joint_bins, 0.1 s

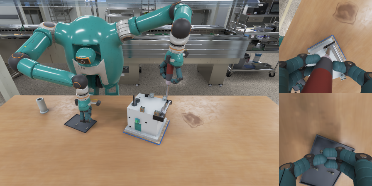R joints 90 24 -83 88 -102 78 -96, 425 43 30, 0 0 -100, 100 0 0, 0, tips 0 -6 129, 12 3 130, -12 4 130. L joints 133 97 -123 93 -64 88 47, 412 460 269, -13 -6 -99, 83 54 -14, 21, tips 0 20 129, 12 -17 130, -12 -20 130. Torso joints 458. Base. Camera 1057 323 607, -84 0 -54, 0 100 0

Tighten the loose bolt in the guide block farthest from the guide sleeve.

128 128 128 128 128 128 128 0 128 128 128 128 128 128 128 128 128 127 128 128 128 128 127 128 12 128 128 128 128 128 128 128 128 128 128 128 128 128
